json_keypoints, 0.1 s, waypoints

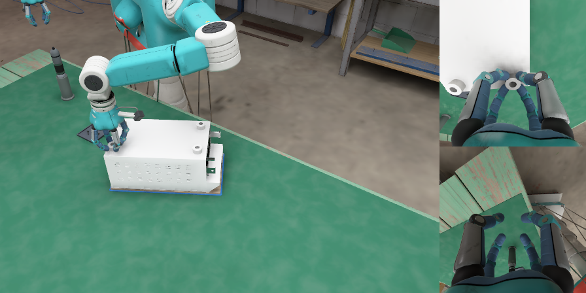R 368 -342 189, 0 0 -100, -67 74 0, 42, tips 0 -28 124, 27 0 123, 0 28 123, -27 0 123. L 378 462 146, 0 0 -100, -6 100 0, 21, tips 0 16 123, 17 0 123, 0 -18 123, -18 0 123. Base. Camera 565 1301 848, -40 -64 -66, -85 53 0
{"right": {"points": [368.2, -342.3, 309.2, 389.3, -365.3, 189.2, 347.6, -319.3, 189.1], "thumb": [0.0, -27.8, 123.7], "index": [27.4, 0.0, 122.8], "middle": [0.0, 27.7, 123.3], "ring": [-27.4, 0.0, 123.2]}, "left": {"points": [378.5, 461.8, 266.0, 377.3, 482.3, 146.0, 379.6, 441.1, 146.0], "thumb": [0.0, 16.2, 123.0], "index": [16.9, 0.0, 123.1], "middle": [0.0, -18.4, 122.7], "ring": [-17.8, 0.0, 123.0]}, "base": [0.0, 0.0, 0.000]}

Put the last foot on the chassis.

{"right": {"points": [368.6, -342.8, 309.0, 389.9, -365.6, 189.0, 347.3, -320.1, 189.0], "thumb": [0.0, -27.9, 123.7], "index": [28.4, 0.0, 122.7], "middle": [0.0, 28.7, 123.3], "ring": [-28.3, 0.0, 123.1]}, "left": {"points": [378.1, 461.5, 264.9, 376.5, 483.8, 144.9, 379.4, 438.8, 144.9], "thumb": [0.0, 18.7, 123.0], "index": [19.4, 0.0, 123.1], "middle": [0.0, -21.0, 122.7], "ring": [-20.3, 0.0, 123.0]}, "base": [-0.1, 0.0, -0.001]}
